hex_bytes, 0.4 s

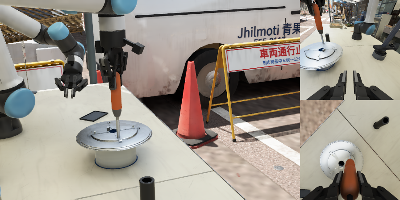R -114 264 1059, 0 100 0, -41 0 -91, 32. L -317 369 1316, 5 42 -91, -99 -9 -10, 14. Camera 557, -1 30 95, 100 4 0

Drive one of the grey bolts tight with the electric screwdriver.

8007FF800800800800BEA8008007FF800800800D60
